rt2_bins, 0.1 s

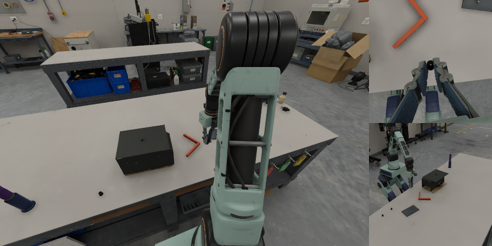R 440 -173 144, 0 -1 -100, 11 -99 1, 14. Base. Camera 0 108 691, 72 -25 -65, -32 -95 0

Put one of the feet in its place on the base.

0 130 145 136 128 128 145 255 128 128 128
